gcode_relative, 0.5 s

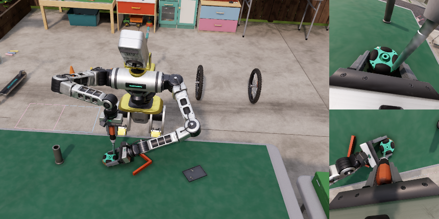R 387 -79 192, 0 0 -100, 0 -100 0, 30. L 411 -100 17, 11 -89 -44, -99 -12 -1, 78. Base. Camera 1525 248 1286, -78 -4 -62, -9 99 5

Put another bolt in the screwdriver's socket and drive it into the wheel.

T1 G91 G1 X0.0 Y0.0 Z0.0 A0.0 B0.0 C0.0 S0.0
T2 G91 G1 X0.0 Y0.0 Z0.0 A0.0 B0.0 C0.0 S68.3
